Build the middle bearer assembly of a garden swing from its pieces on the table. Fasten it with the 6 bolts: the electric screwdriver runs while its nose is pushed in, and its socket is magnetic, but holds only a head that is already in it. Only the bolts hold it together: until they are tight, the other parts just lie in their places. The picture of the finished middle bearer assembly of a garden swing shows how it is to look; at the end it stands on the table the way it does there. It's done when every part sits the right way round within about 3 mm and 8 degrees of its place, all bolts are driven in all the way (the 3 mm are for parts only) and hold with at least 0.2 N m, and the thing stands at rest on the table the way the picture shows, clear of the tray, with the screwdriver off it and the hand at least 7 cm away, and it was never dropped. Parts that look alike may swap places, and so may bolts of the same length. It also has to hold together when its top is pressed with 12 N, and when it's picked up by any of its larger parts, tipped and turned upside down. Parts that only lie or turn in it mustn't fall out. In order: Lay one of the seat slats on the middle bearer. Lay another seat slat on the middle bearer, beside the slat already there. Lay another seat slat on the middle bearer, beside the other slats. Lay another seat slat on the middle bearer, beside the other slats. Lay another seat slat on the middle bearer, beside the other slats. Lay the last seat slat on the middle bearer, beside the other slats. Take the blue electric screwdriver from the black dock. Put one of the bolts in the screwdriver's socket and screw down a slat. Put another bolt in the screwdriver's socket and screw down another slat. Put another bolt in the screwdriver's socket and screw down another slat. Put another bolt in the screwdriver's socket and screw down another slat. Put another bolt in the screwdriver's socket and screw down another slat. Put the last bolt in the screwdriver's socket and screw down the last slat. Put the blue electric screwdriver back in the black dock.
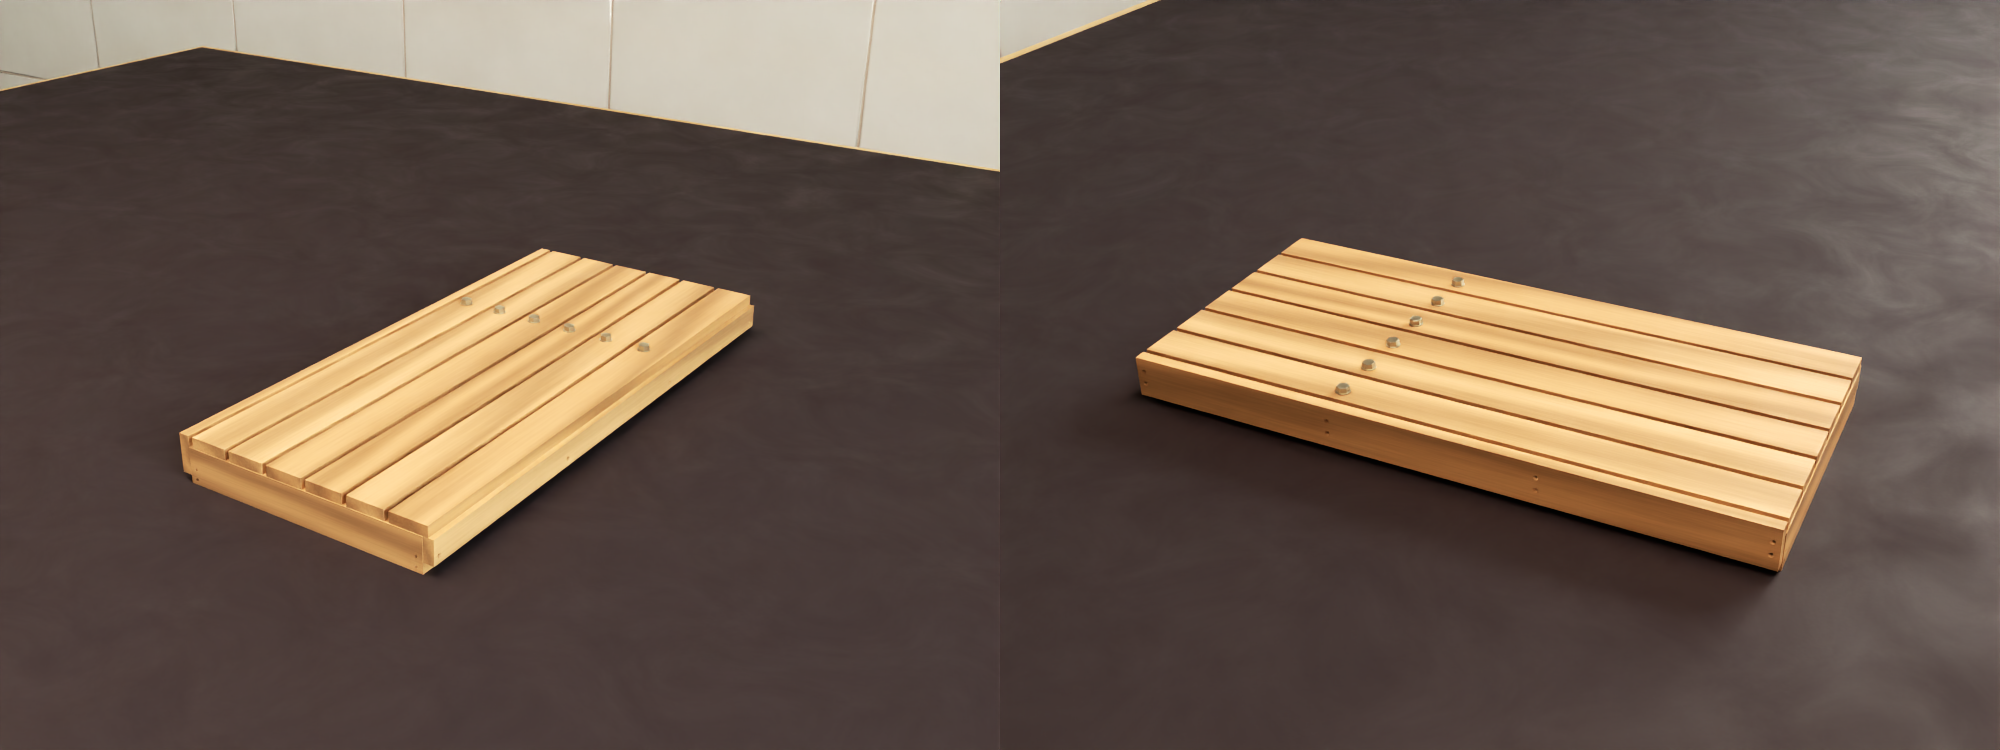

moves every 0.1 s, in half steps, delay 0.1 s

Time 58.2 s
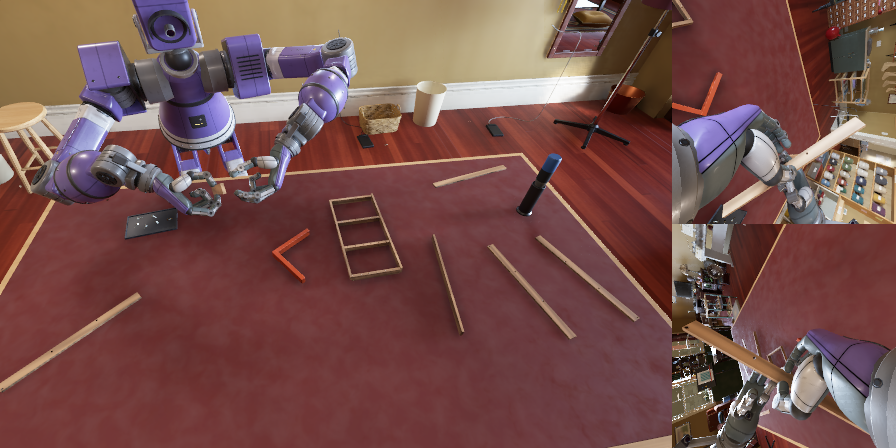C547 R434632399593495537527576441007t518531607i518562608m506545563r490543556e321649422 L445627399410495456475424560027t515475624i524432625m507432625r490460566e502600506

L469502486
L479502490500498500500
Ri502489494 L483500491e493498486
L489498493
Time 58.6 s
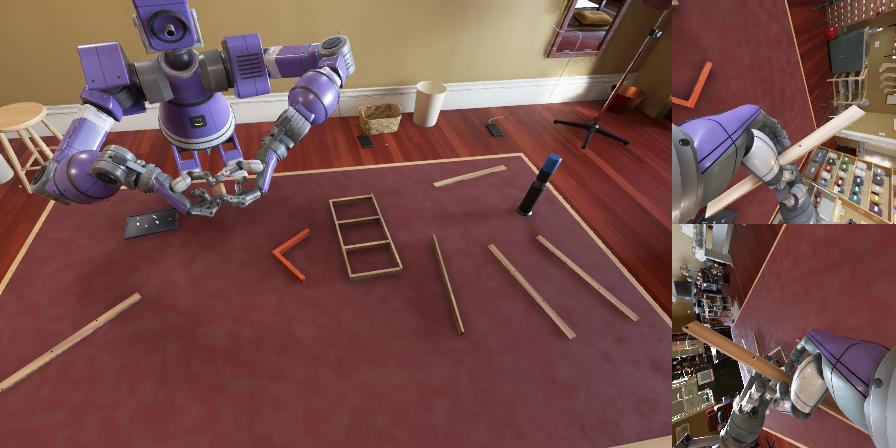C547 R434632399593495537527576441007t518531607i518562608m506545563r490543556e321649422 L438627395411494455475424560027t515475624i524432625m507432625r490460566e499597501

hold
hold
hold
Rt500509495
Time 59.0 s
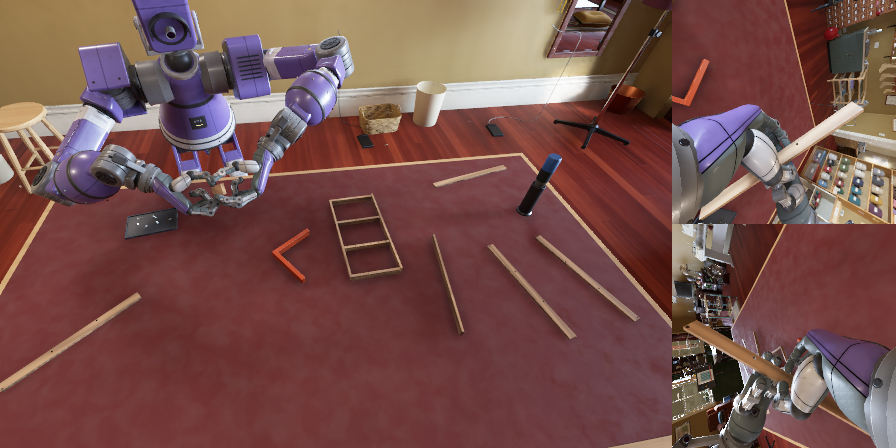C547 R434632399593495537527576441007t518531607i518562608m506545563r490543556e321649422 L436626394411494455475424560027t515475624i524432625m507432625r490460566e499598500

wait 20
L502502500502500500500
L504504500506500502500
hold
L500502500
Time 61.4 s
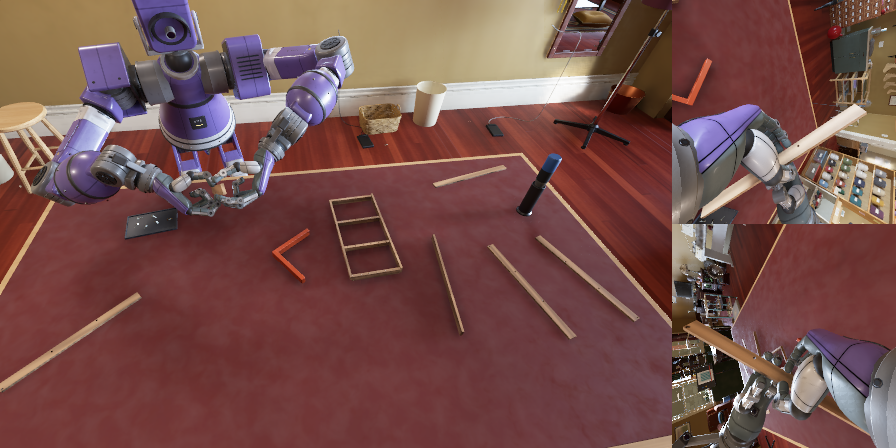C547 R434632399593495537527576441007t518531607i518562608m506545563r490543556e321649422 L437627394411495455475422558027t515475624i524432625m507432625r490460566e499598500

hold
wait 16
Rt499509495
hold
hold
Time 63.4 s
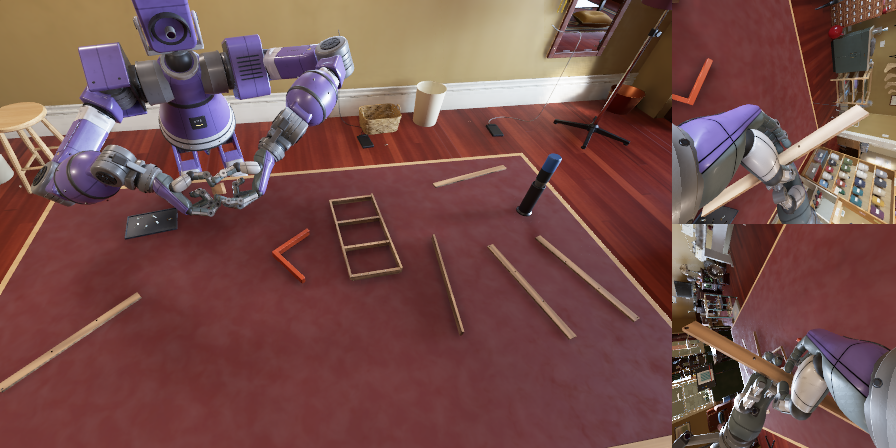C547 R434632399593495537527576441007t517531607i518562608m506545563r490543556e321649422 L437627394411495455475422558027t515475624i524432625m507432625r490460566e499598500

hold
hold
Lt500498500i500501500m500502500
Lt500495500i500507500m500505500
Li500510500
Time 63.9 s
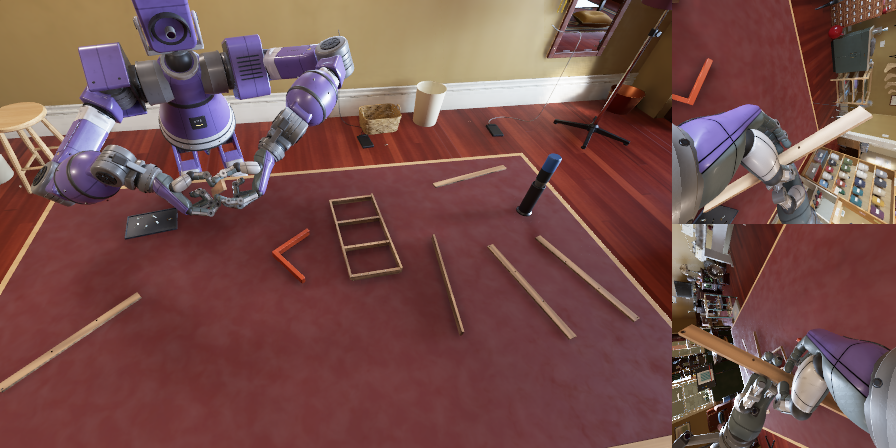C547 R434632399593495537527576441007t517531606i518562608m506545563r490543556e321649422 L437627394411495455475422558026t515474624i524433625m507433625r490460566e499598500

Lt500496500i500505500m500505500
Rt501509496 Lt500501500i500502500m500505500
Lt500498500m499500500
Lt500493498i499504499m499501499r500500499
